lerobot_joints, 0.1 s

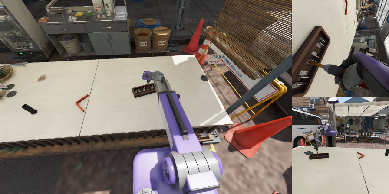R joints -2 80 100 33 -35 -108, 775 76 915, 65 -28 -71, 29 95 -10, 9, tips 15 35 121, 22 62 123, 4 56 122, -12 55 120, -27 57 107. Torso joints 683. Base. Head -5 54. Camera 30 165 1653, 58 -5 -81, -9 -100 0
{"j1.pos": -2.4, "j2.pos": 79.7, "j3.pos": 100.2, "j4.pos": 32.8, "j5.pos": -35.3, "j6.pos": -107.7, "grip.pos": 10, "thumb_x.pos": 15.0, "thumb_y.pos": 34.6, "thumb_z.pos": 121.0, "index_x.pos": 22.0, "index_y.pos": 61.9, "index_z.pos": 122.7, "middle_x.pos": 4.3, "middle_y.pos": 55.6, "middle_z.pos": 121.6, "ring_x.pos": -12.3, "ring_y.pos": 54.8, "ring_z.pos": 119.7, "little_x.pos": -27.2, "little_y.pos": 56.7, "little_z.pos": 107.4, "t1.pos": 682.9, "forward.pos": 0.0, "left.pos": 0.0, "turn_left.pos": 0.0, "pan.pos": -5.0, "tilt.pos": 54.0}

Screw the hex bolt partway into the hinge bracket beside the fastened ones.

{"j1.pos": -2.4, "j2.pos": 79.6, "j3.pos": 100.6, "j4.pos": 32.9, "j5.pos": -35.4, "j6.pos": -107.8, "grip.pos": 0, "thumb_x.pos": 16.7, "thumb_y.pos": 46.9, "thumb_z.pos": 116.6, "index_x.pos": 21.1, "index_y.pos": 52.8, "index_z.pos": 120.5, "middle_x.pos": 4.3, "middle_y.pos": 55.5, "middle_z.pos": 121.6, "ring_x.pos": -12.3, "ring_y.pos": 54.7, "ring_z.pos": 119.7, "little_x.pos": -27.2, "little_y.pos": 56.6, "little_z.pos": 107.7, "t1.pos": 683.0, "forward.pos": 0.0, "left.pos": -0.1, "turn_left.pos": 0.0, "pan.pos": -5.1, "tilt.pos": 54.0}
